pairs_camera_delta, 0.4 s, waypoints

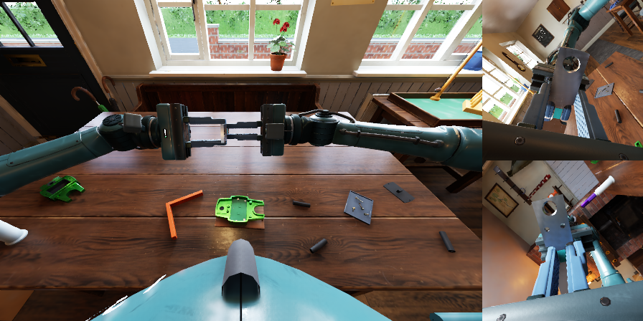R -26 -67 368, -100 2 0, 2 97 23, 11. L -43 -61 341, 100 -1 1, 1 98 22, 32. Base. Head 0 43. Camera 521, 0 -73 -68

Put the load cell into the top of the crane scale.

R: position x=+0 y=+0 z=+0 rotation rx=+0.0 ry=+0.1 rz=+0.0 grip=-11 | L: position x=+0 y=+0 z=+0 grip=+16 | base forward=+0 left=+0 turn_left=+0.0
